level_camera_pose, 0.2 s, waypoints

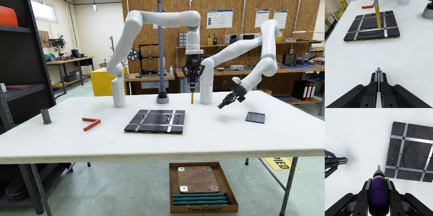R 164 188 1014, 0 100 -1, -100 0 3, 31. L 331 340 986, -74 67 2, 14 13 98, 2. Camera 430, -1 33 94, 100 4 0
R541547504500600499400500503031 L583585496426567502514513598002

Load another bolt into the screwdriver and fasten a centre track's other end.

R541547504500600499400500503021 L570585500412548502507509599000
